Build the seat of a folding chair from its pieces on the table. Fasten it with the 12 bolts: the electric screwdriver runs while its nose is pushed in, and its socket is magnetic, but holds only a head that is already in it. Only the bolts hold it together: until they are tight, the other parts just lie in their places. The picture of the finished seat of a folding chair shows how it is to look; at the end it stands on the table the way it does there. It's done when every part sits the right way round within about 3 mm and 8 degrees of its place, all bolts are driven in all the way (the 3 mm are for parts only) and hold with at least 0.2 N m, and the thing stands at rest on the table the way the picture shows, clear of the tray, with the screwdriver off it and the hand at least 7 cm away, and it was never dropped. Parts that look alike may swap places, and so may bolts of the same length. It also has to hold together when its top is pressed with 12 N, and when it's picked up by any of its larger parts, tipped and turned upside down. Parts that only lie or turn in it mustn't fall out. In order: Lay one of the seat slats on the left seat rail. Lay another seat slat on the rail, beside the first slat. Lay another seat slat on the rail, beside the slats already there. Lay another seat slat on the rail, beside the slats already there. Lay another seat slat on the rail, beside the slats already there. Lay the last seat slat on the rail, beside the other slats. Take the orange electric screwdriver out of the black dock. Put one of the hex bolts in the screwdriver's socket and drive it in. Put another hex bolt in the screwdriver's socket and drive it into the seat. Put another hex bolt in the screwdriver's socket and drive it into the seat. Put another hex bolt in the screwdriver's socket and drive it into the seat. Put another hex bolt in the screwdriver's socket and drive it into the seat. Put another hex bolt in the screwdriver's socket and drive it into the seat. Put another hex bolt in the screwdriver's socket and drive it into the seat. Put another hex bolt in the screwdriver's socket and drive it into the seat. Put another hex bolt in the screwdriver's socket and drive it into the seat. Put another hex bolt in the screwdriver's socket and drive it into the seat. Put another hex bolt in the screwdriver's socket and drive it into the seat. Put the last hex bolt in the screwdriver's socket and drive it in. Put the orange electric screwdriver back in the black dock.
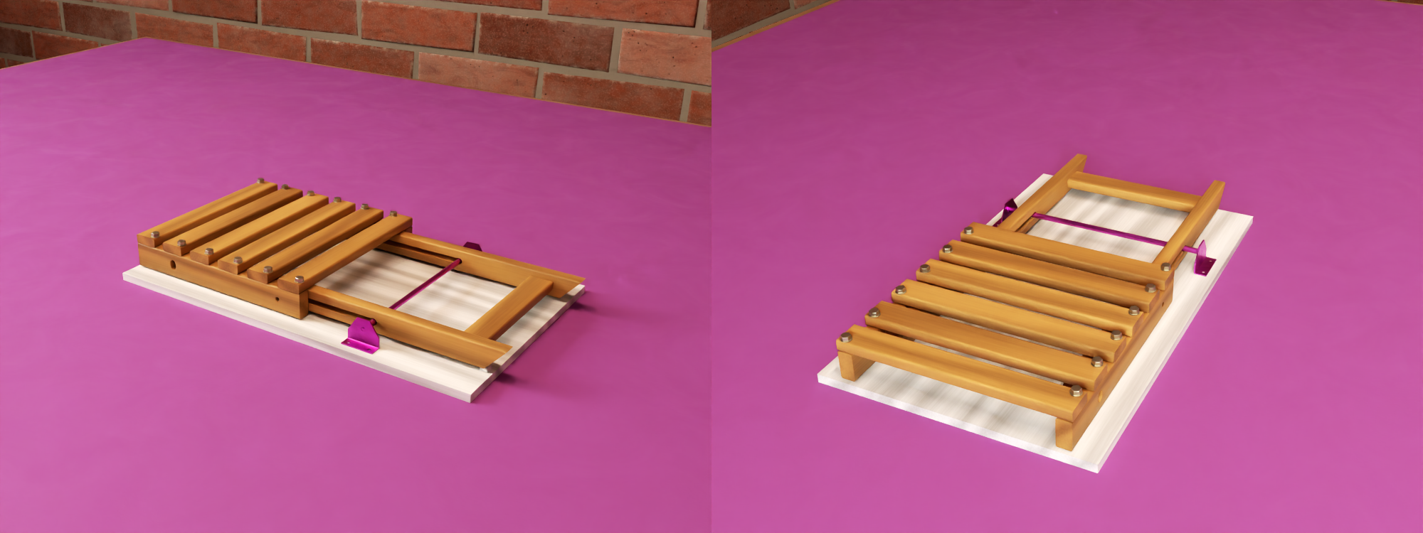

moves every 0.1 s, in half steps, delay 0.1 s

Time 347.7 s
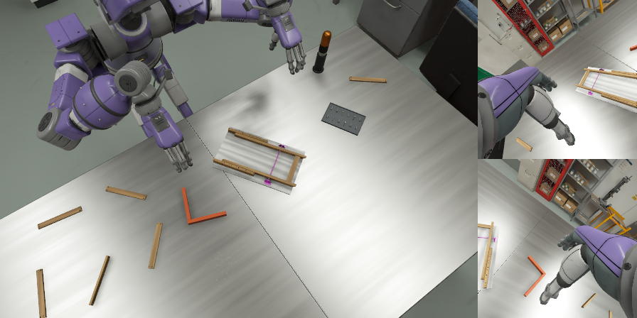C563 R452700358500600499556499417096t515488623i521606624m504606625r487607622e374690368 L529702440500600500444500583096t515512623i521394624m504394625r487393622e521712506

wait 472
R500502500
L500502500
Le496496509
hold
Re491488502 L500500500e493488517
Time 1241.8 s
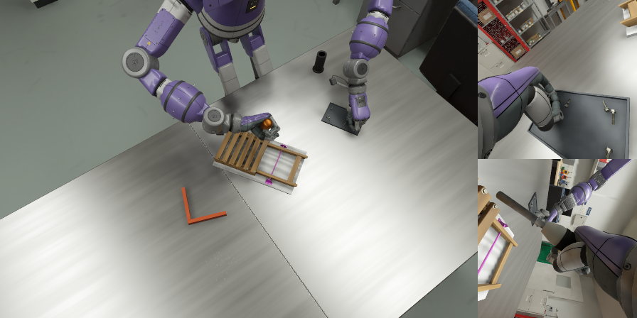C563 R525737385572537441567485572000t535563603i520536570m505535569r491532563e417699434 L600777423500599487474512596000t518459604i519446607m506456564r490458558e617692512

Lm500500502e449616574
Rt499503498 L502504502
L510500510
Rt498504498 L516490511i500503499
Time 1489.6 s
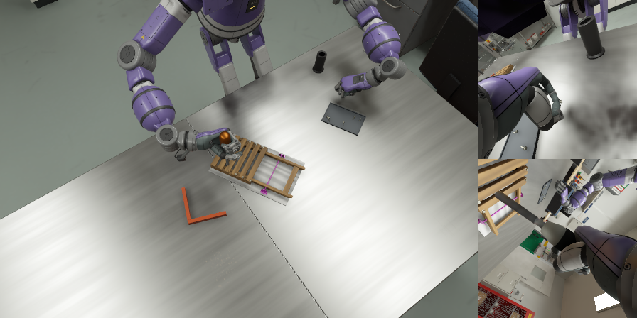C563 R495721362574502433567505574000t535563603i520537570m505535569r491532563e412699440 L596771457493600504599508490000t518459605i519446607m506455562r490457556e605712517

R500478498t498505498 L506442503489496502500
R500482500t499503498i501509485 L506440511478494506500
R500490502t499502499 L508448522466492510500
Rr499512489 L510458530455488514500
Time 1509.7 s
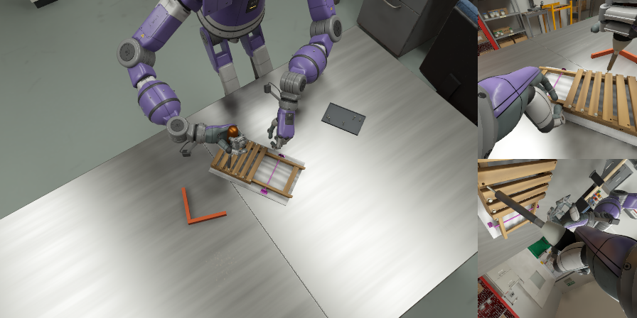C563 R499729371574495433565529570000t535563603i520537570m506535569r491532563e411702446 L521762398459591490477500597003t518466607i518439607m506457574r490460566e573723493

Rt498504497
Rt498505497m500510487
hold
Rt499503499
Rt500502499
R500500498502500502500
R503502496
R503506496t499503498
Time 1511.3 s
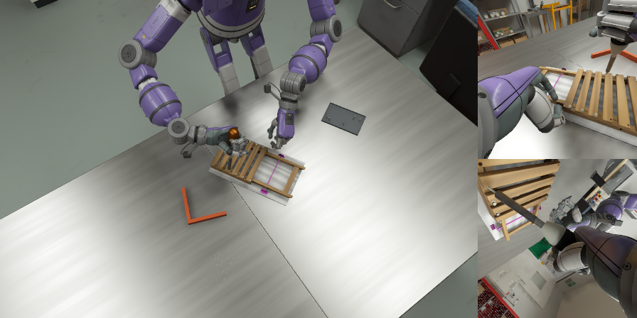C563 R500731370574496433565529570000t535564603i520537570m505535569r491532563e412703446 L521762398459591490477500597003t518466607i518439607m506457574r490460566e573723493

R493498484513500494500t498506496
R488498475520500492500
R485500471524500490500
R485500471524500490500
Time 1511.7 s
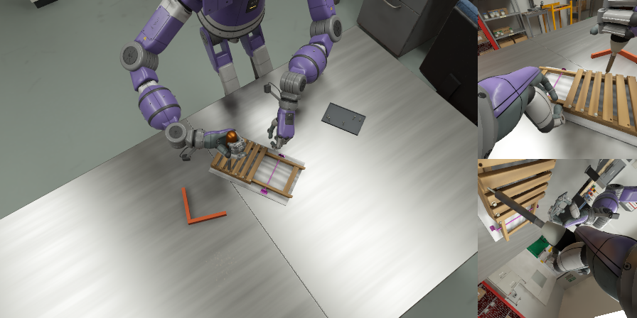C563 R498731366575500433566517573000t534564602i520537570m505535569r491532563e414704443 L521762398459591490476500597003t518466607i518439607m506457574r490460566e573723493

R485502471522502490500
R488502477518502493500t499506496m501510487
R494502487511500496500
Rt498507496
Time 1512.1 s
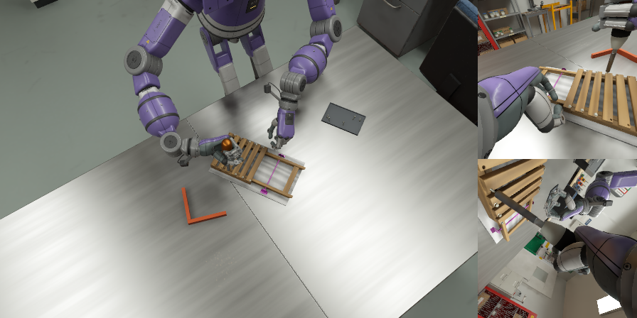C563 R495732361575503433566504575000t535565602i520537570m506535569r491532563e417705439 L521762398459591490476500597003t518466607i518439607m506457574r490460566e573723493

R502502500
hold
R500502502
R500502502r500512490
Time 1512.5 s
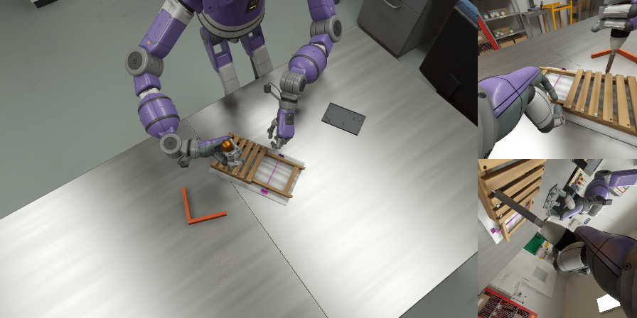C563 R495733362575504433566505575000t535565602i520537570m506535569r491532563e417705439 L521762398459591490477500597003t518466607i518439607m506457574r490460566e573723493

R500502500m500510487
R500502500
Rr499512490
Rt498507495
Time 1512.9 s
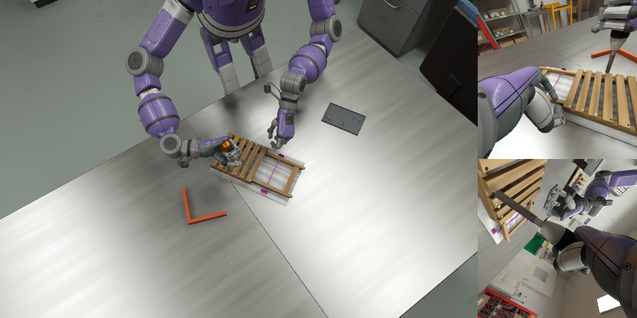C563 R495733362575504433566505575000t535565602i520537570m506535569r491532563e417705439 L521762398459591490477500597003t518466607i518439607m506457574r490460566e573723493

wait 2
Rm499510487
hold
Rr498512490
Ri502508485
Rt498507496
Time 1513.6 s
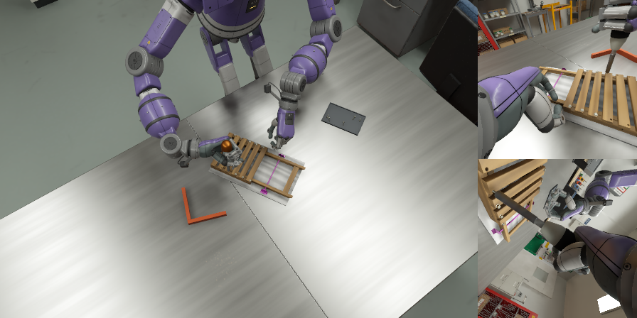C563 R495733362575504433566505575000t535565602i520537570m505535569r491532563e417705439 L521762398459591490477500597003t518466607i518439607m506457574r490460566e573723493

hold
Rt499504498
Rt499502499
Rt500501499m500510487
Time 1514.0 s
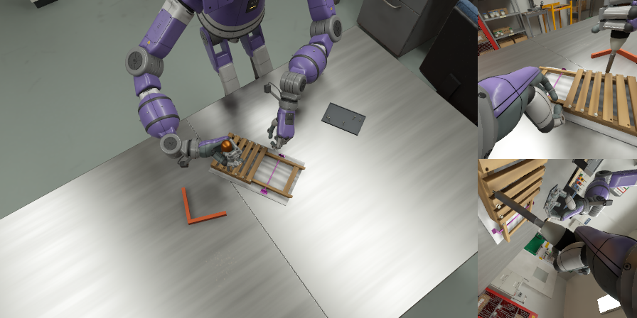C563 R495733362575504433566505575000t535564603i520536570m505535569r491532563e417705439 L521762398459591490477500597003t518466607i518439607m506457574r490460566e573723493

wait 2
Rr499512490
Rm501510487
Rt498503498
Rt498504498
hold
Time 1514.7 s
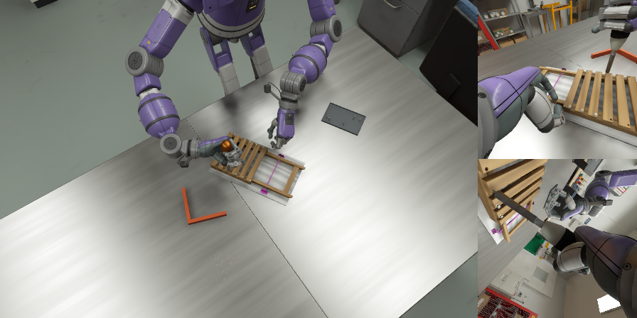C563 R495733362575504433566505575000t535563603i520536570m506535569r491532563e417705439 L521762398459591490477500597003t518466607i518439607m506457574r490460566e573723493

Rt499502499
hold
hold
Rm500510487
Ri501509486
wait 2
Rt499503499
hold
Rt499504498
hold
Rt498505497
Rm499510487r500512490
Rt498505497
hold
Rt498505497
Rt498506496
Rr499512490
Rm500510487
Rt498506496
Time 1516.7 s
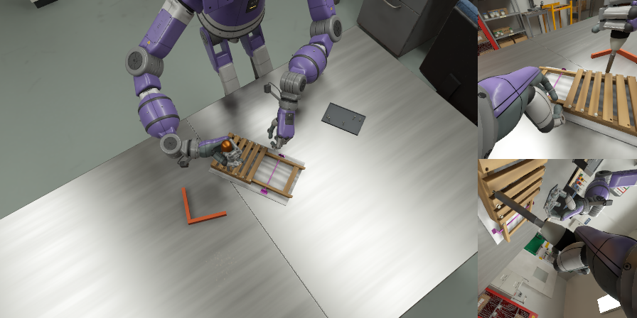C563 R495733362575504433566505575000t534565602i520537570m505535569r491532563e417705439 L521762398459591490477500597003t518466607i518439607m506457574r490460566e573723493

hold
hold
Rt498506496
hold
Rt498507496m501510487
Rr498512490
hold
hold
Ri502509486
hold
hold
Rt499504498
Rt500501499m500510487
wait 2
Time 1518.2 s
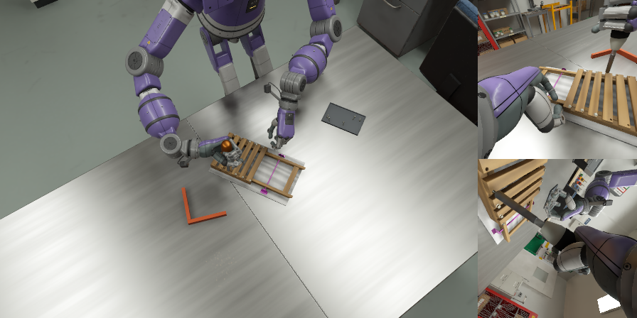C563 R495733362575504433566505575000t535564603i520537570m506535569r491532563e417705439 L521762398459591490477500597003t518466607i518439607m506457574r490460566e573723493

Rr499512490
hold
Rt498503498
Rt498504498
hold
Rm499510487
Rt499502499
hold
Ri501509485
R500502500
R500506500
R500508500498500498500t499503498m500510487
Rt499504498
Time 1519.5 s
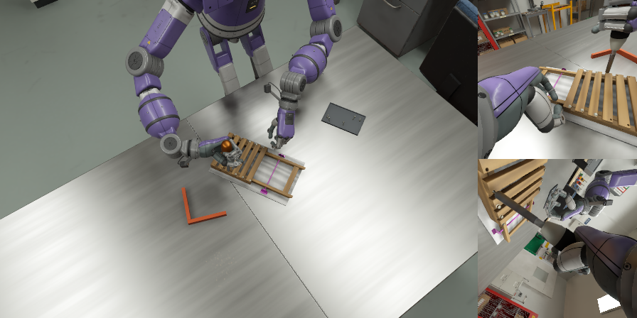C563 R495733362575503433566504575000t535563603i520536570m505535569r491532563e418706439 L521762398459591490477500597003t518466607i518439607m506457574r490460566e573723493

R500506500
Rr500512490
R500506500t498505498m501510487
R500506500t498505497
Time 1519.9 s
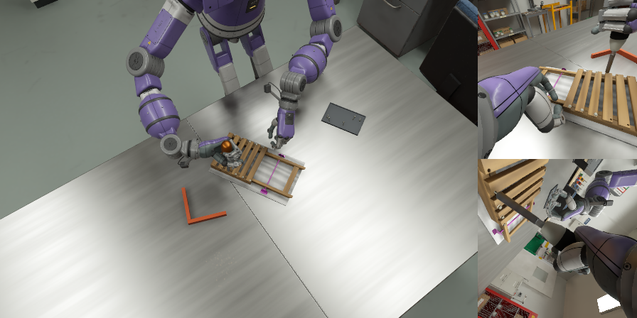C563 R495734361575504433566504575000t535564603i520536570m506535569r491532563e418706439 L521762398459591490477500597003t518466607i518439607m506457574r490460566e573723493

R500508500
Rt498506496i502509486
hold
hold
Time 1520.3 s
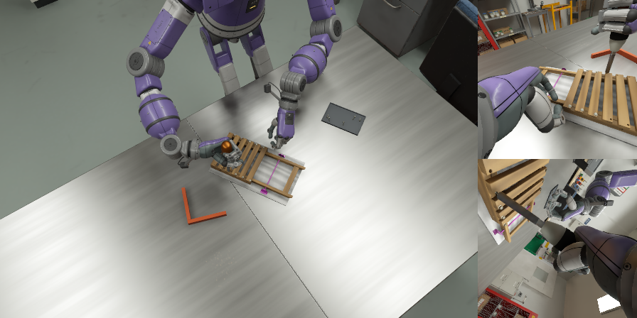C563 R495734361575504433566504575000t535564602i520537570m506535569r491532563e418706439 L521762398459591490477500597003t518466607i518439607m506457574r490460566e573723493

Rt499503498r499512490
R500506502t500502499
hold
Rt499502499
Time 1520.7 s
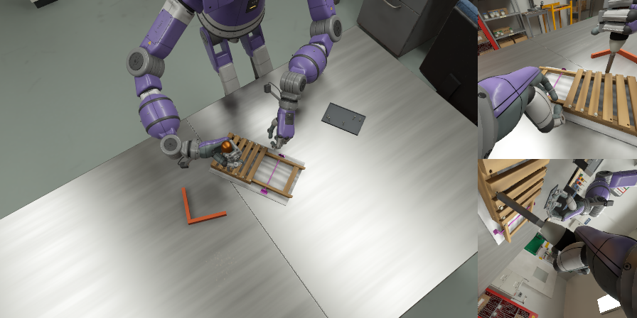C563 R495734362575504433566505575000t536563603i520537570m506535569r491532563e418706439 L521762398459591490477500597003t518466607i518439607m506457574r490460566e573723493

R500508500m500510487
Rr498512490
Rt498503498
Rt498504498
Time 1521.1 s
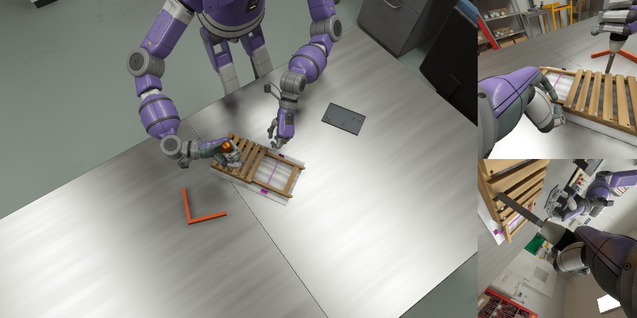C563 R495734361575504433566504575000t535563603i520536570m506535569r491532563e418706439 L521762398459591490477500597003t518466607i518439607m506457574r490460566e573723493

R500506502
R500506502496500497500t498504498
Rt499504498
R500508500t499503498
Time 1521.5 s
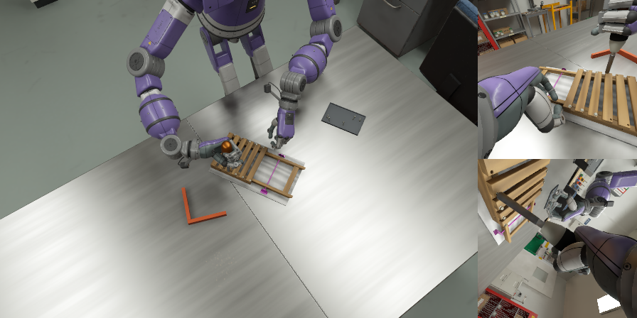C563 R495734362575503433566505575000t535563603i520536570m506535569r491532563e418706439 L521762398459591490477500597003t518466607i518439607m506457574r490460566e573723493

hold
Rm499510487
Rt499504498
Ri501509486
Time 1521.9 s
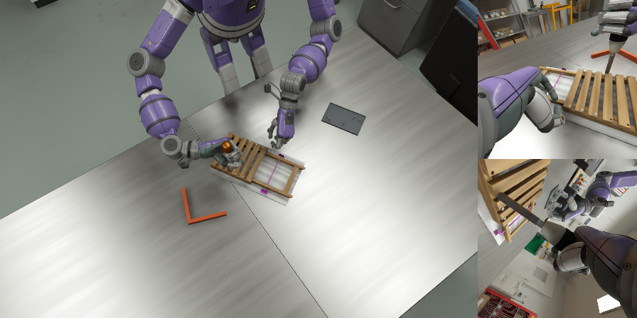C563 R495735362575503433566505575000t535563603i520536570m505535569r490532563e418706439 L521762398459591490477500597003t518466607i518439607m506457574r490460566e573723493

Rr499512490
Rt498505497
Rm500510487
R500506500
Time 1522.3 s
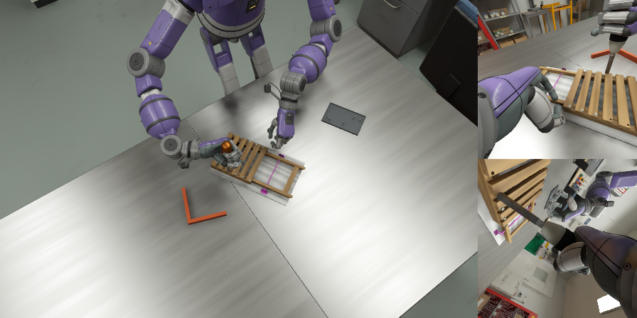C563 R495735362575503434566505575000t535564603i520537570m505535569r491532563e418706439 L521762398459591490477500597003t518466607i518439607m506457574r490460566e573723493

Rt499505497r500512490
Rt499506496m501510487
R500508500
Rt498506496
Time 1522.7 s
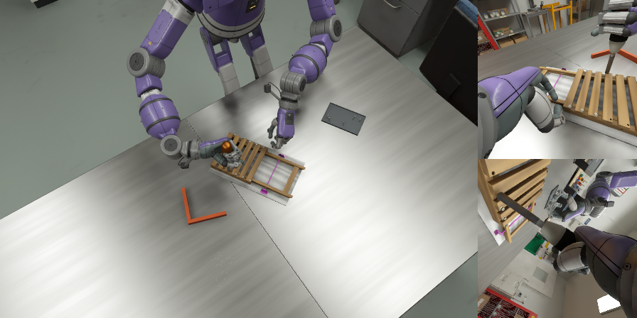C563 R495735362575503434566505575000t535564602i520537570m506535569r491532563e419706439 L521762398459591490477500597003t518466607i518439607m506457574r490460566e573723493

R500506500
hold
Rt498506496
Ri502509486
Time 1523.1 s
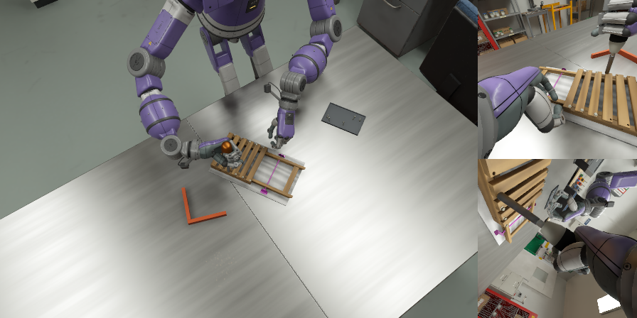C563 R495735362575503434566505575000t535565602i520537570m506535569r491532563e419706439 L521762398459591490477500597003t518466607i518439607m506457574r490460566e573723493

R500508500
hold
R502506500
Rt499502499r499512489
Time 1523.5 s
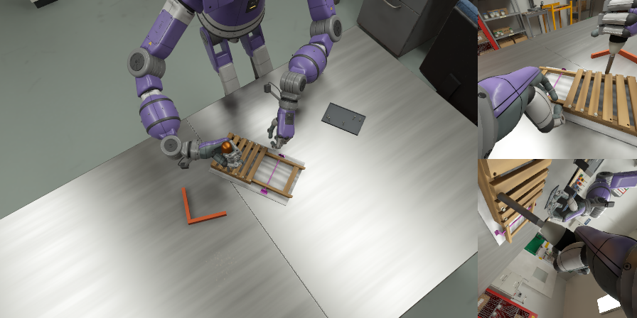C563 R495735362575503434566505575000t535565602i520537570m506535569r491532563e419706439 L521762398459591490477500597003t518466607i518439607m506457574r490460566e573723493

R500506500
hold
Rm500510487
Rr498512490
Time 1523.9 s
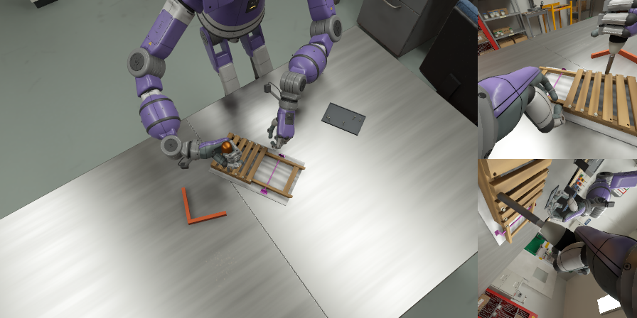C563 R495735362575503434566505575000t535564603i520537570m506535569r491532563e419706439 L521762398459591490477500597003t518466607i518439607m506457574r490460566e573723493

Rt499504498
hold
R500506500498502498500
Rt499505498
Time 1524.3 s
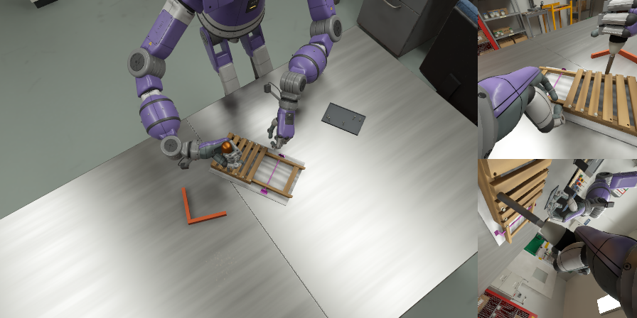C563 R495735362575504433566505575000t535564603i520537570m506536569r490532563e419706439 L521762398459591490477500597003t518466607i518439607m506457574r490460566e573723493

Rt498505497
hold
Rt498506496
Rr499512489
hold
Rt498506496
Rm499509487
hold
Rt498507496
Ri501509485r500512490
Rm500509487
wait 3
Rt498507495
Rm501509487
hold
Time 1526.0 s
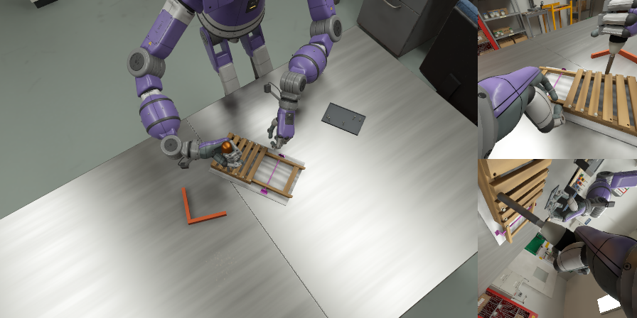C563 R495735362574503433567505574000t535565601i520537570m506535569r491532563e419706439 L521762398459591490477500597003t518466607i518439607m506457574r490460566e573723493

Ri502509485
hold
Rt498507495r499512489
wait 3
Rt498508496
Rr498512490
hold
hold
Rm500509487
hold
Rt498508494
Rr499512490
hold
Rt498508494
hold
R502506500 L504500501500504500500
R502504500500500500500 L513498505498508498500
R505504497504500503500 L531496510497518495500
R509504494507500505500 L552492518495528493500
R514508490510500510500i502508485 L575488524494540491500e588458517
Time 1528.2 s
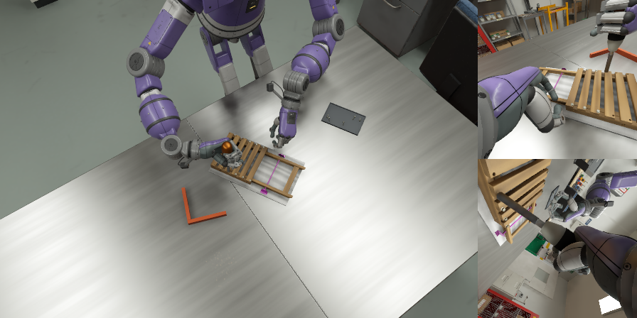C563 R496735361574507434566505575000t535565601i520537570m506535569r491532563e419705438 L527761400461592493488503599003t518466607i518439607m506457574r490460566e580721494

R517510485513500515500r500512490 L594484532492552488500
R521512484517502517500 L605484534490558486500
R524514482519502520500 L613488536488560486500
R521514484519500520500 L616492534488560486500
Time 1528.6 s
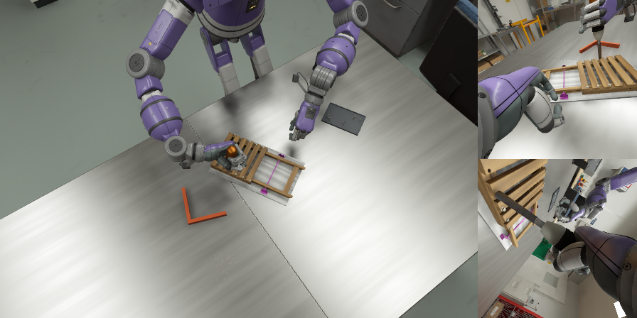C563 R500738358573521435566505575000t535565601i520537570m506535569r491532563e420701432 L544758407467595499522508597003t518466607i518439607m506457574r490460566e600709499

R519512483519502518500 L614494532490560486500
R515508485515502515500 L608500533490560486500
R512502488512502512500t498505497m499509486 L605508534488560486500
R510494492510502510500t499502499r499512490 L605514538488560486500
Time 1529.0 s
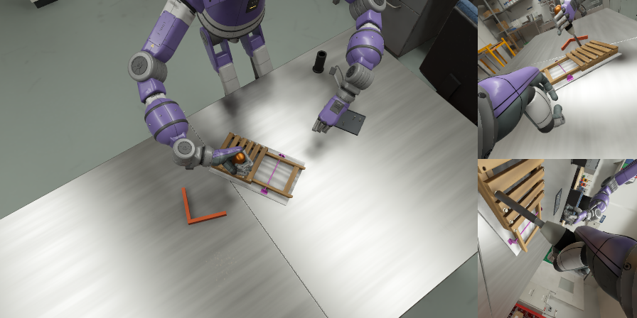C563 R503741355569536438565505576000t535565601i520537570m506535569r491532563e424699427 L568758413478598503560511579003t518466607i518439607m506457574r490460566e606702501

R507488495509500508500t499501500 L600516539490558486500
R503484496505500505500t499501500r498512490 L589522535490552486500
R500486498 L574534528492544488500
R498486498t499502499 L554542518496532491500
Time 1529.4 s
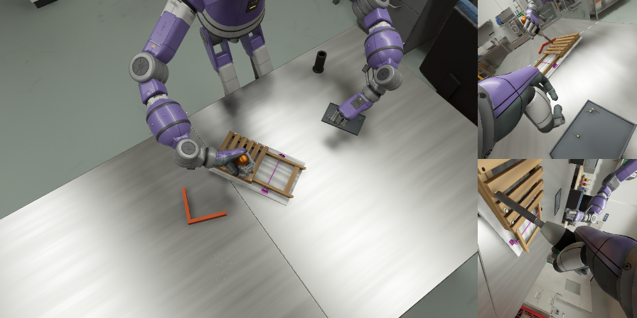C563 R504739354568541439565504575000t535563603i520536570m505535569r491532563e424697426 L590763421489599501588509546003t518466607i518439607m506457574r490460566e606700498

R498490500m500510487 L529544510499518494500
Rt499503498 L513542505499508496500
Rt499504498 L504536503501504496500
L500522498
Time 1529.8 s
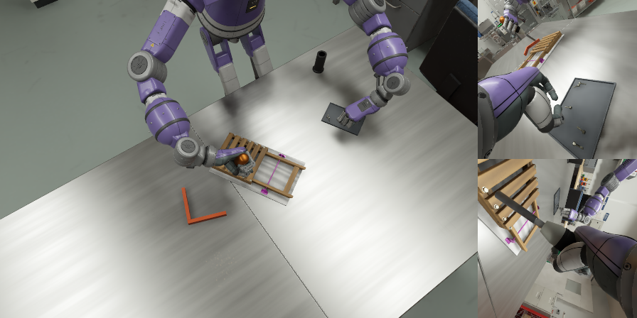C563 R504738353567542439565504575000t535563603i520536570m505535569r491532563e424696426 L594771422491600500592508538003t518466607i518439607m506457574r490460566e602702494

Rt498504497 L499512496
Rt498505497
Ri501509485
Rt498504498r499512490 L502500500
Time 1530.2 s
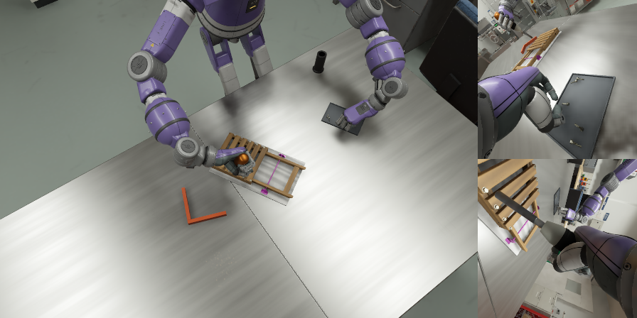C563 R504738353567542439566504575000t535564602i520536570m505535569r491532563e424696426 L594773422492600501592507538003t518466607i518439607m506457574r490460566e601702492

Rt499503498
Rm501510487
hold
Rt498504498
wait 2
Rt498505498
hold
Rt498505497m500510488
Rt498506496
hold
R500498500
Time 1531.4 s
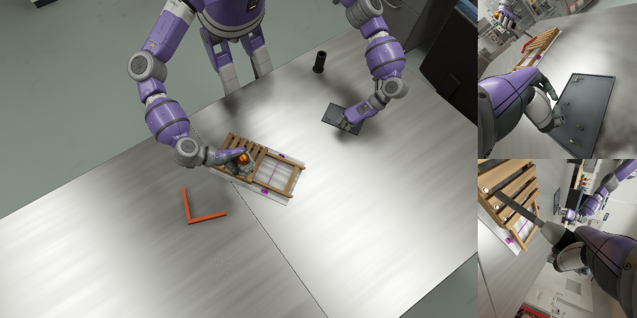C563 R504738353567542439565504575000t535565602i520537570m506535569r491532563e424696426 L594773422493600501592506538003t518466607i518439607m506457574r490460566e601702492

Rt498506496
hold
Rm499510487
Rt498507496
hold
hold
hold
Rm500510487
hold
Rt498507495
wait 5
Ri502509485m501510487
Rt498507495
hold
Rt498505497
Rt499501500
Rm500510487
Rt500501500
hold
hold
Rt498503498
hold
Rt498504498
Rt498504498m499510487 L499502504498494502500
Rt499503499 L499506508497488506500t500501500
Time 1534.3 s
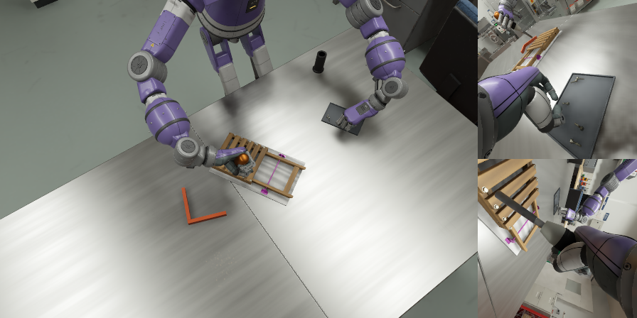C563 R504738353567542439566504575000t535563603i520536570m506535569r491532563e424696425 L594773422493600501592507538003t518466607i518439607m506457574r490460566e601702493

Rt499502499 L500510512497484507500
L498510510497482507500
Rt499503498 L498508510497482506500
L498508510497484506500e514508533
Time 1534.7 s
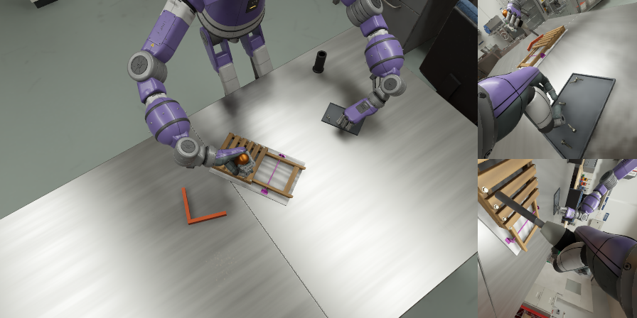C563 R504738353568542439565504575000t535563603i520536570m505535569r491532563e424696426 L594775424488599498587512548004t518467607i518439607m506457574r490460566e603705500

Rt499504498m500510487 L499508506497490504500
Rt498504497 L499510504
Rt498505497 L498510500
Ri501509486 L500512500
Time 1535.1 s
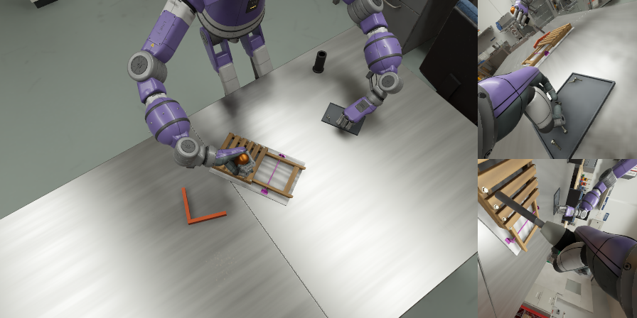C563 R504738353567542439566504575000t535564602i520536570m505535569r491532563e424696425 L593777424486599495583514553003t518467606i518439607m506457574r490460566e604706502

Rt499504498 L500500500
Rt499503499
Lt499501501
Rr499512491
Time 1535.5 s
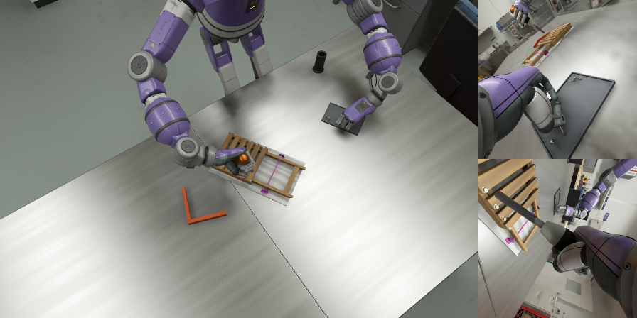C563 R504738353567542439565504575000t535564602i520537570m505535569r491532564e424696425 L593777424487599496584514553004t517467606i518439607m506457574r490460566e604706502

Rt498504497
Lt500501500
Rt498505497m501510487
hold
L500504500500498498500
Rt498505497r499512490 L500508500
L500510502502500498500t500498499i500502499r500500499
Rt498506497 Lt500496499i500504499m500500497r500500497
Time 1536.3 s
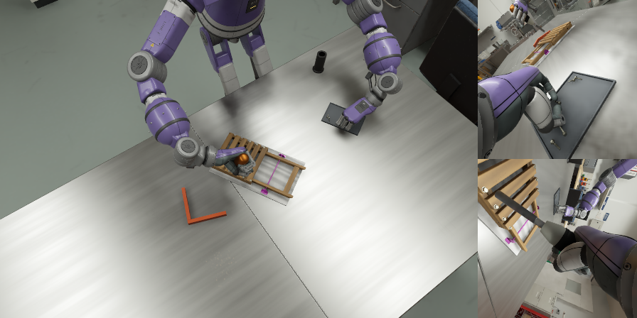C563 R504738353567542439565504575000t535564602i520537570m506535569r491532564e424696425 L593777424487599495583513554003t518467605i518439607m506457574r490460566e604706502

L498508500t501495498i501505498
Rt498506496m500509487 Lt501496499m500500497r500500497
L500506502i500503500m500500497r500500497
Lt501497500m500500497
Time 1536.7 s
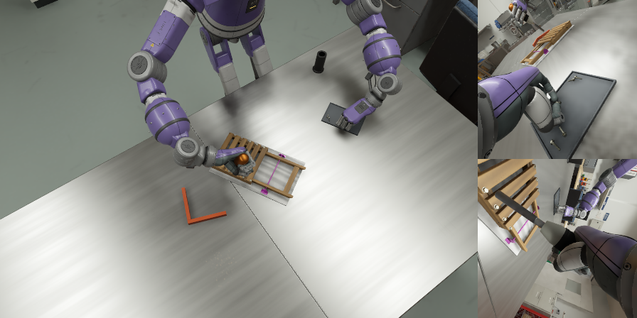C563 R504738353567542439566504575000t535564602i520537570m506535569r491532564e424696425 L593777424488599496584512554000t518463604i519444604m507457570r490460562e604706501

Rt498506496 Lt500497500i500502501m500500497r500499497
Lt500496499m500500497r500499497
Rm499510487 Li500502501m500500497
L500508502t501496499m500500497r500499498
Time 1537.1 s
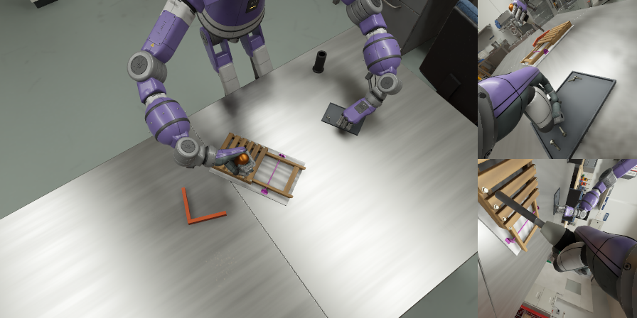C563 R504738353567542439565504575000t535565602i520537570m506535569r491532564e424696425 L593777424488599496583512554000t518462605i519446604m507457566r490459558e604706502

Rt498507496 Lm500499498r500499498
L500506502t501495498i500501501
Lm500499499r500499499
Ri502508485 Lm500499499
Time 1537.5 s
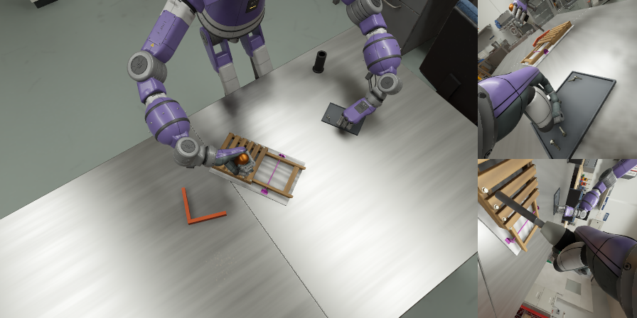C563 R504738353567542439566504575000t535565602i520537570m505535569r491532564e424696425 L593777424488599496583512554000t518461605i520447603m507456564r490458556e604706501

Li500501502
Rt498507495m500509487
Rt499504498
Rt500501499 Lt500496498
Li500501501e460546505
hold
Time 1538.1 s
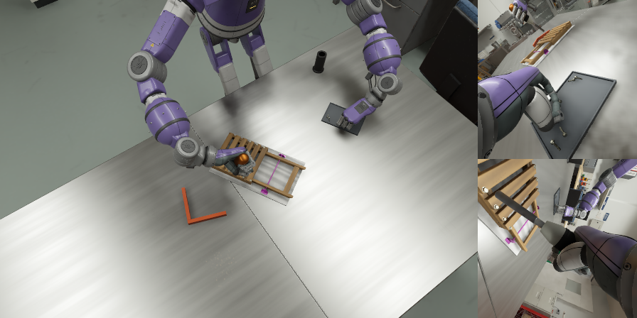C563 R504738353567542439565504575000t535564603i520537570m505535569r491532564e424696425 L593777424488599496584512553000t518460605i520448604m507455563r490457556e602709502

L501508506t500496498i500502500
Rt498503498 L501504504t500496499
Rm501510487r499512489 L501500504
Rt498504498 L501494504
